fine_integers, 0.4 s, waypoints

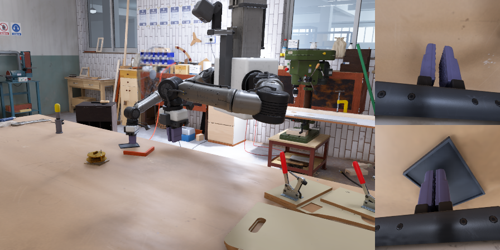R 434 -498 26, 0 0 -100, 51 86 0, 2. L 489 330 262, -8 -3 -100, -34 94 0, 10. Base. Camera 894 1361 557, -39 -89 -22, -92 40 1
43381,-49764,2558,-8343,-30276,15,182,48925,32998,26205,5346,-30152,185,1005,0,0,0

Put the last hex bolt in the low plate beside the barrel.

43381,-49764,2958,-8377,-30196,-94,341,48921,33059,26256,5346,-30153,182,1006,24,16,-3
